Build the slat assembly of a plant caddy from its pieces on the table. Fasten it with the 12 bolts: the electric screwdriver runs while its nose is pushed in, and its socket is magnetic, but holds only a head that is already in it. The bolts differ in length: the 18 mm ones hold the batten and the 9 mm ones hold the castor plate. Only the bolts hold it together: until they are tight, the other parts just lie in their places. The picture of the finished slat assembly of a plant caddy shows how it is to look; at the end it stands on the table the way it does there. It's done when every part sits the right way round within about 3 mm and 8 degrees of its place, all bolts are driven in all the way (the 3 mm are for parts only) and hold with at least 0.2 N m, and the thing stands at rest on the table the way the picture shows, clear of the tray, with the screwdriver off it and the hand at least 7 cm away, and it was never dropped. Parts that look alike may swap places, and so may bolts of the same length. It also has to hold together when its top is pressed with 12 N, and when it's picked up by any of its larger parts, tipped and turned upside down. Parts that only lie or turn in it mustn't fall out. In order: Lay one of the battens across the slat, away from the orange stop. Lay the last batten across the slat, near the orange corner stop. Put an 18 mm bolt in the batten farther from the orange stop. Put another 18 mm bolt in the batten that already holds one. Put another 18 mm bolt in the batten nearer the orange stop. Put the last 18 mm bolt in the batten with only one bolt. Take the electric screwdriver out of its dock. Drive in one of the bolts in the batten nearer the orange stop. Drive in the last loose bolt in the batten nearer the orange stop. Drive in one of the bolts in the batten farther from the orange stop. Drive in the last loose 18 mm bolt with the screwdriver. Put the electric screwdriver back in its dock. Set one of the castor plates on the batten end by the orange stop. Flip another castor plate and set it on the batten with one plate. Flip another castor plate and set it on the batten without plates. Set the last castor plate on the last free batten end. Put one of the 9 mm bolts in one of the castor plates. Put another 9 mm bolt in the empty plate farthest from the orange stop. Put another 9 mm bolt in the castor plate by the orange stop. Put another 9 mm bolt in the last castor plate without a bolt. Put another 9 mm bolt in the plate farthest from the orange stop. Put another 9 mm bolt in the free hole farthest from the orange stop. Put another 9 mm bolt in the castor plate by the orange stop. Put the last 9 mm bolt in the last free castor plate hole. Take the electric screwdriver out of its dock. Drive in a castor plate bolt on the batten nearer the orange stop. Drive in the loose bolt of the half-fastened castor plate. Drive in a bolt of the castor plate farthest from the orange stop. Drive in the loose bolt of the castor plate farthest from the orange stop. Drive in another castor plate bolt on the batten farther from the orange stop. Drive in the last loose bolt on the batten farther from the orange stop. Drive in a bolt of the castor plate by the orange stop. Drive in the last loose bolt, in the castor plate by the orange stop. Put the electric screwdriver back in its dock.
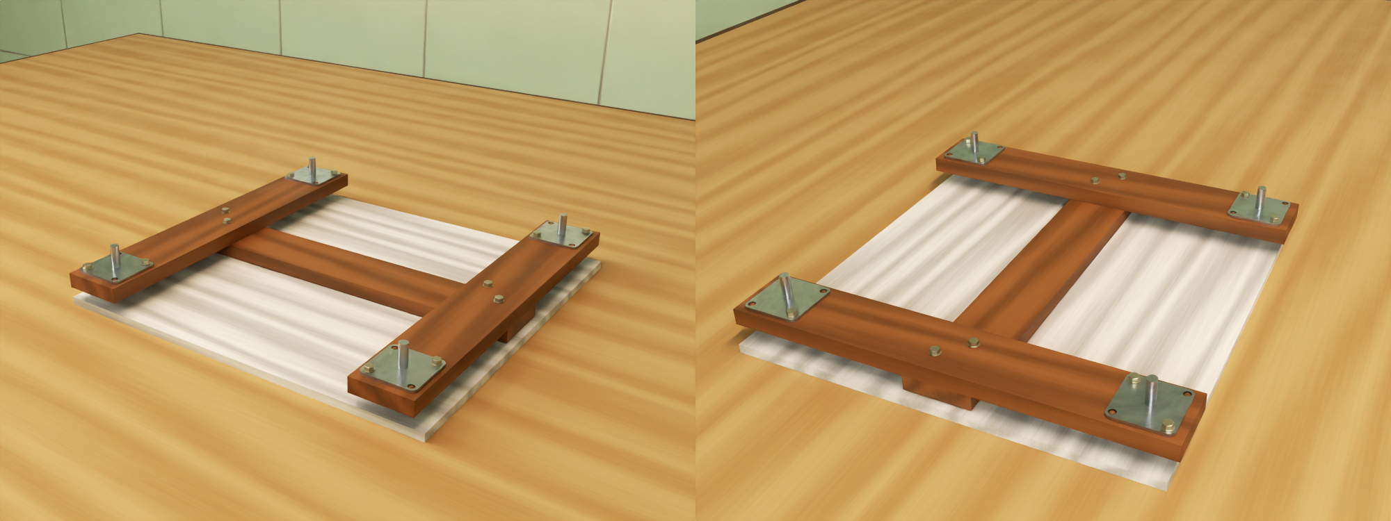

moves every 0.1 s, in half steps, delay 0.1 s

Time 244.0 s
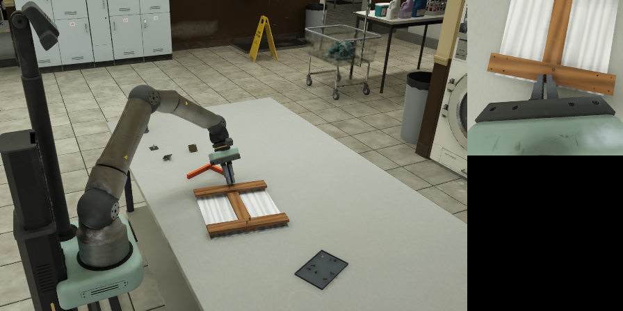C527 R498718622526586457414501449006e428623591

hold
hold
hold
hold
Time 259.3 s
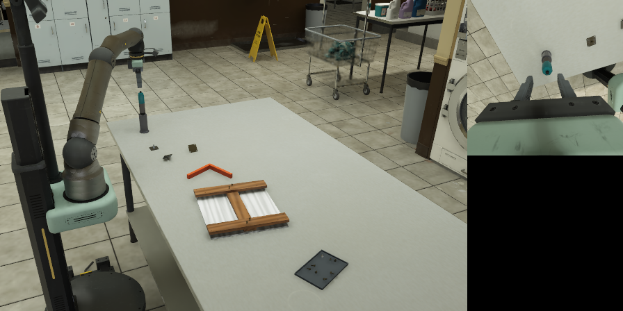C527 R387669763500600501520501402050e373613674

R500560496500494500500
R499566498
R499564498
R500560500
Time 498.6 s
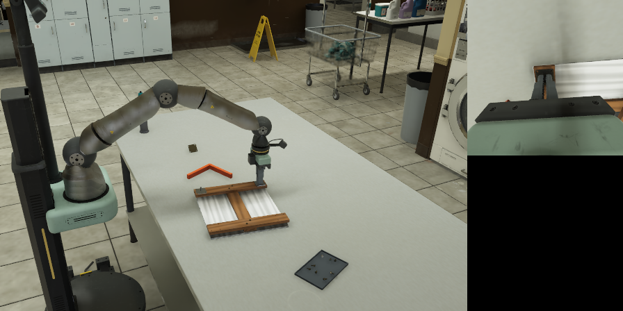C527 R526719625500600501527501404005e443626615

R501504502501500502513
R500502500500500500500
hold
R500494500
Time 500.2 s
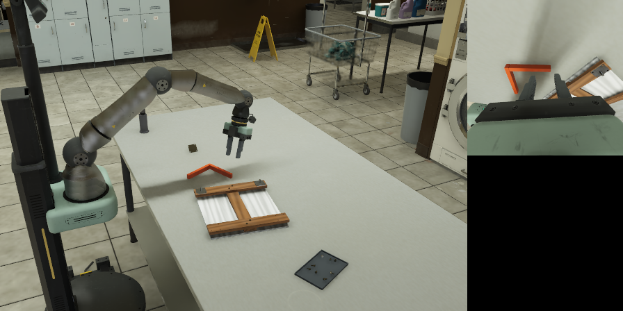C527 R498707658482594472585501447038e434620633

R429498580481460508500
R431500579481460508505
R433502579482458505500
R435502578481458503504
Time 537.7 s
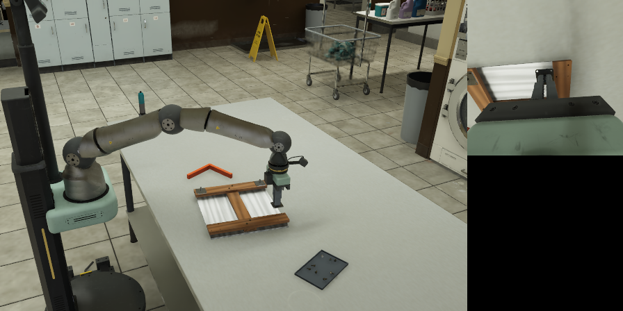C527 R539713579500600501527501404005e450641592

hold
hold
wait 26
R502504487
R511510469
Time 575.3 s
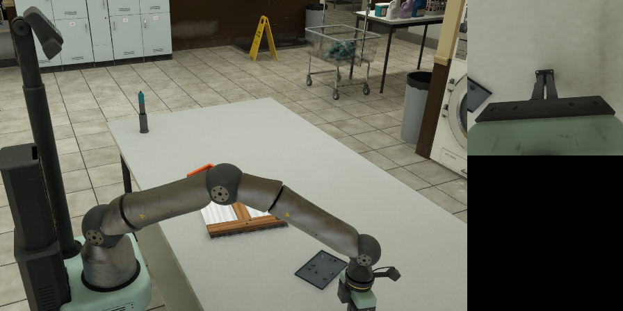C527 R579725458500600501520501402005e496633478

R483432516
R471420527
R453430543
R438456558498498501500
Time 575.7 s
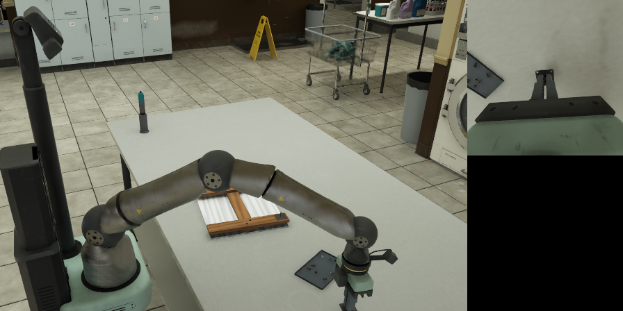C527 R574710463500600501521501402005e488620482

R429478567
R426492569501498502500
R424500570
R425502572
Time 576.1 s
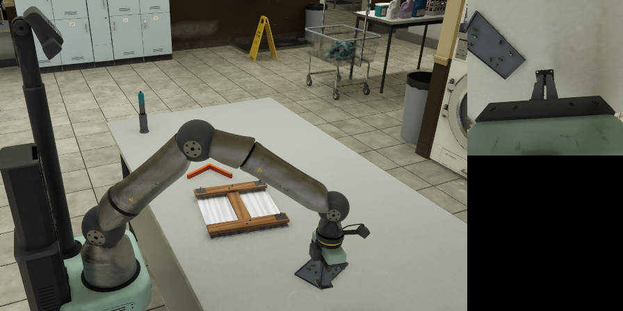C527 R558706478500600500522500402005e476606489

R427502571500498500500
R426502569
R424500570501498502500
R425498572
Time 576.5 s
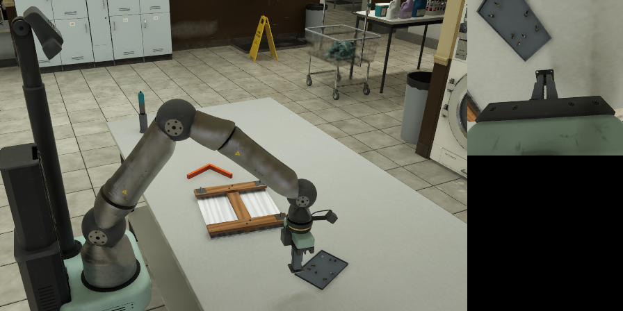C527 R541707494500600500523500403005e464597496

R425498572
R426498569500498500500
R426500566
R426500566501498502500
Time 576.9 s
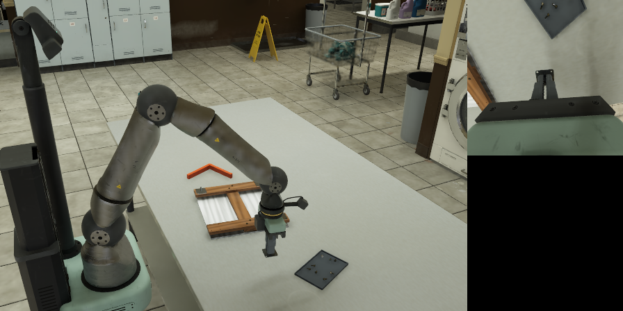C527 R524707509500600501524500403005e452591501

R427500568
R427502571
R427500571500498500500
R427498571
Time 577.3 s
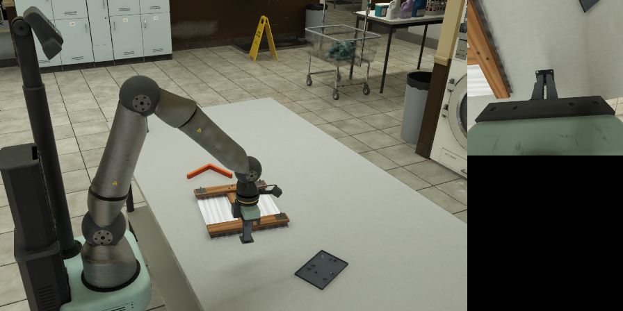C527 R507707525500600501525501403005e442588504

R433498565501498502500
R440502557
R452514546
R464526535
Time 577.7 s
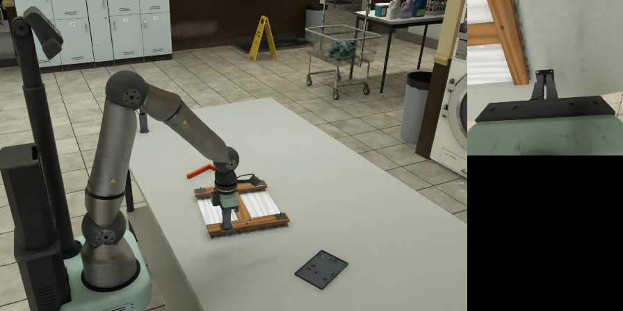C527 R493707539500600501526501404005e436586506

R480528522500498500500
R490522510
R497512504
hold
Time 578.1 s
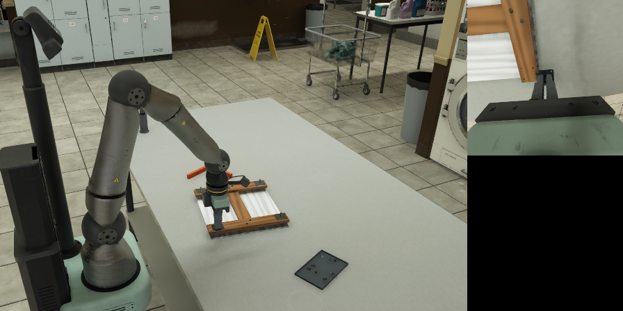C527 R489713543499600501527501404005e439587509

R500500500
hold
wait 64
R498502508
R493508526
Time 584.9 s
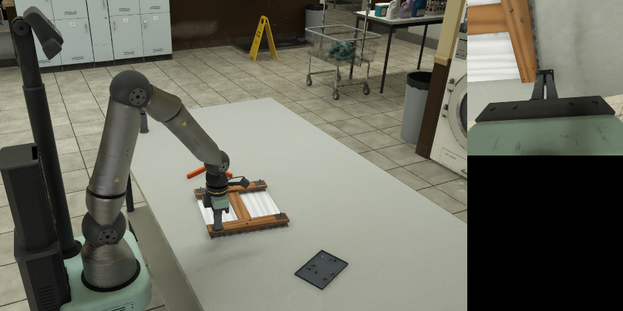C527 R488713544499600501527501404005e439587509

R491514539
R489518540
R492518532502502499500
R494516519
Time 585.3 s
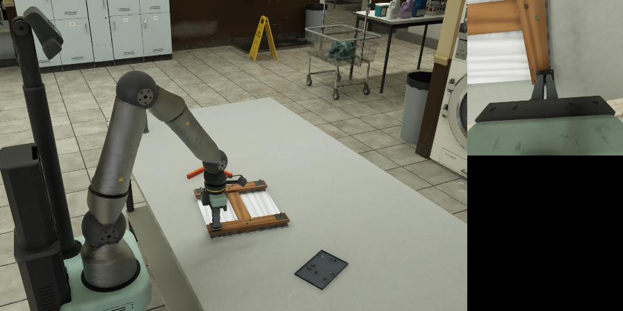C527 R487716551499600501527501404005e441589512

R498512508
R497512504
R498510501
hold
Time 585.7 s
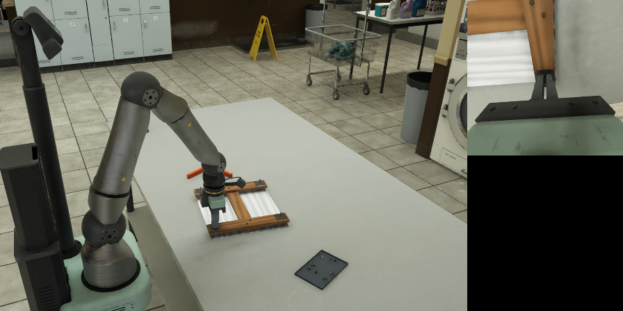C527 R486719553500600501526501404005e444590515

hold
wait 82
R500502500500500500515
R500502500500500500513
hold
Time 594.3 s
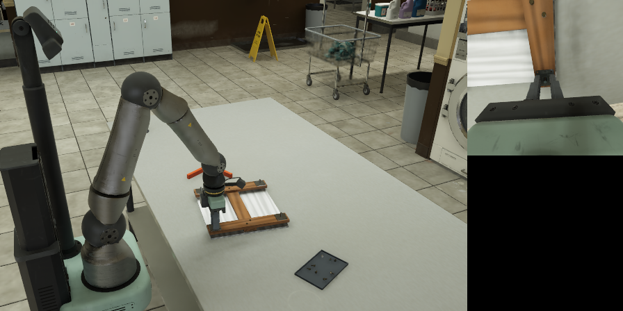C527 R486719553500600501526501404018e444590515

hold
R502490499
R502472499499504503500
R511454499498516510504
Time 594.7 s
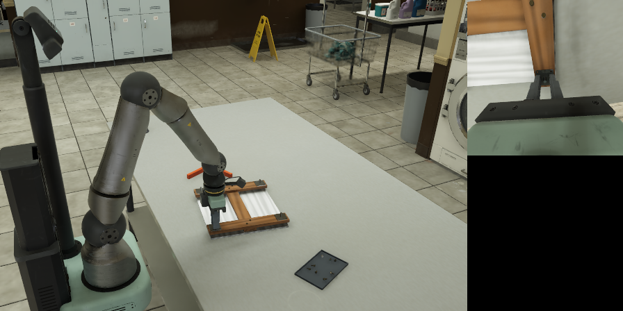C527 R486716553499600501525501403018e442589514

R530444493497536520500
R557452483497552529500
R580476476499558532500
R596496472503558532503
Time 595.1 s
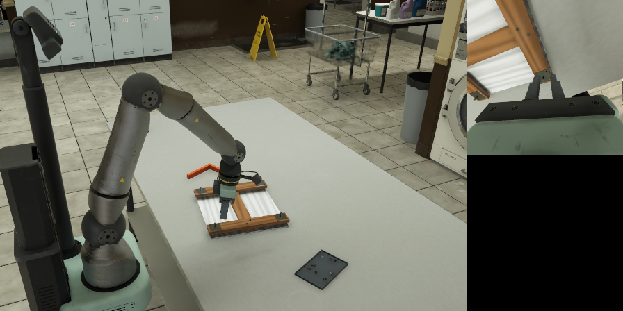C527 R498707550480598503490501401022e450591512

R601502469507558530500
R601500469509556529504
R599498470513556529500
R599500468517558527503
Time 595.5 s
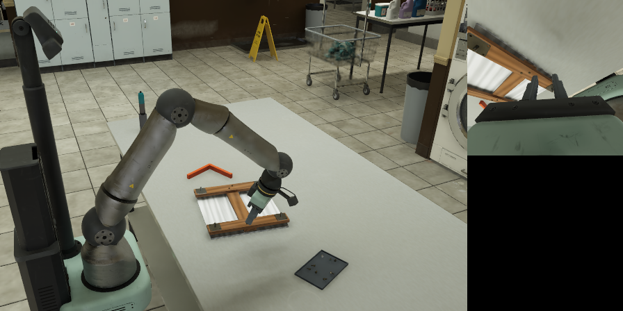C527 R518706544465592519453500412029e465599511

R599498468519558524500e574554452
R599498468523558522503
R598498466525558518500
R598498466526556515503
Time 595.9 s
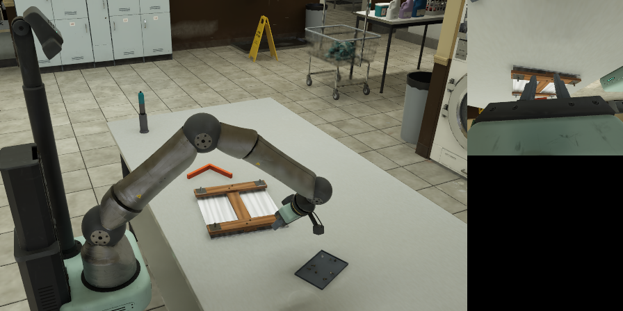C527 R542706535466577553416500446035e485615499

R597498465529556512500
R589506467527552508500
R575514474523546506500
R558524481520536503500
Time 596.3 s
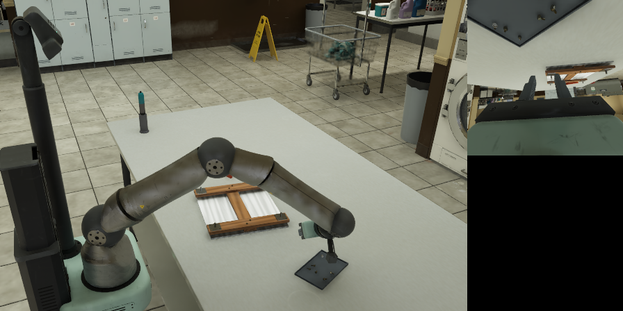C527 R560706528483564575402500478038e492623490

R543534486514528501500
R529542491512520501505
R518546495509516500500
R512542498504512500500
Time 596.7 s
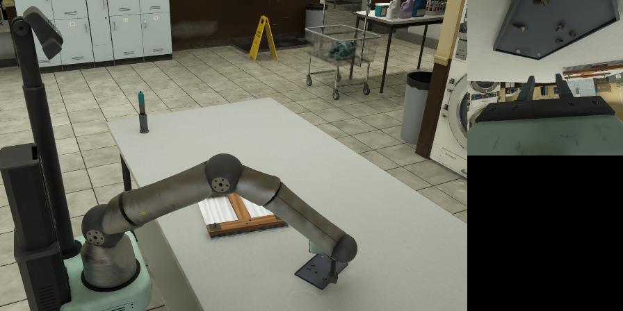C527 R569716525499554584400500499043e496632482

R506532499502506499500
R504520498502504499500
hold
R500502500500500500503
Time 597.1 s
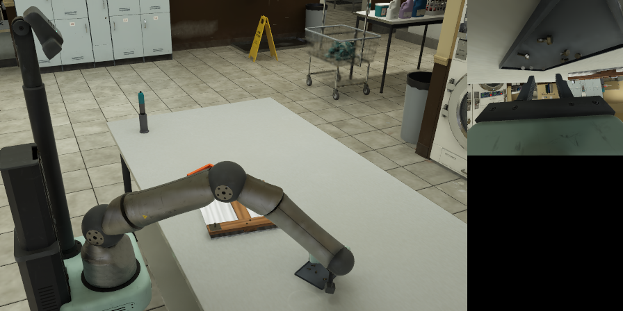C527 R570720525502553585400500502043e498635481

hold
R500500500500500500494
hold
hold
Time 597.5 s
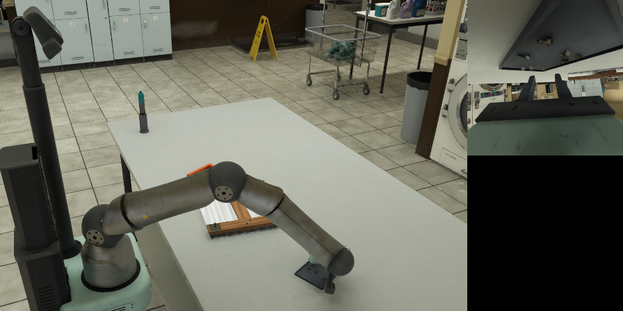C527 R570720525502553585400500502040e498635481

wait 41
R500500500500500500473
hold
hold
hold
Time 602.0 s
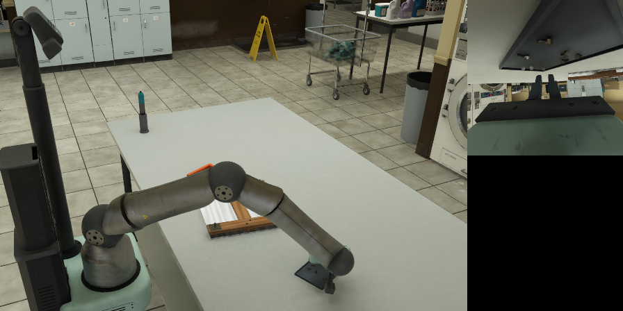C527 R570720525502553585400500502013e498635481

hold
R501504502
R503508501
R503510501500498500500
R502508499
